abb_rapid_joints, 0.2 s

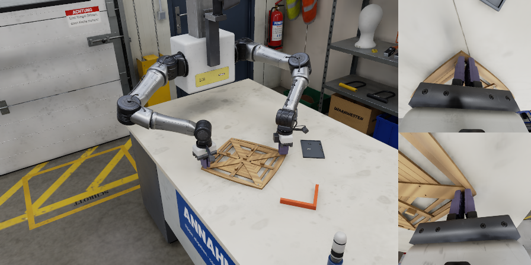R joints 77 56 -98 110 -104 75 -121, 466 -281 25, 0 1 -100, -3 -100 0, 6. L joints 90 15 -116 76 97 -65 122, 587 66 28, 0 0 -100, 89 -46 0, 6. Torso joints 249. Base. Camera 1524 -852 896, -77 40 -51, 49 87 -6
T_ROB_R: MoveAbsJ [76.9,55.8,-97.9,110.1,-103.6,75.1,-121.4], vmax, fine, tool0;
T_ROB_R: g_MoveTo 6.2;
T_ROB_L: MoveAbsJ [90.3,15.1,-115.9,75.8,97.2,-65.2,121.6], vmax, fine, tool0;
T_ROB_L: g_MoveTo 6.3;
Set_torso [248.8];
Set_base [0.0,0.0,0.0];

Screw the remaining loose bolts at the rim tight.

T_ROB_R: MoveAbsJ [75.0,55.7,-96.2,109.8,-104.6,75.4,-93.6], vmax, fine, tool0;
T_ROB_R: g_MoveTo 6.0;
T_ROB_L: MoveAbsJ [89.2,15.2,-115.0,75.4,96.0,-65.6,93.0], vmax, fine, tool0;
T_ROB_L: g_MoveTo 6.0;
Set_torso [252.7];
